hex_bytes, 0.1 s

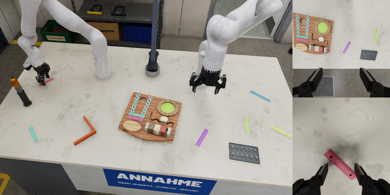R -663 1078 1101, 0 100 1, 7 -1 100, 64. L 259 748 694, 0 100 0, 99 0 -11, 85. Camera 1103, 0 75 66, 100 0 0

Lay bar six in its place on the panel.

7FE7FC81680B7FC8383F3800800800800800800000
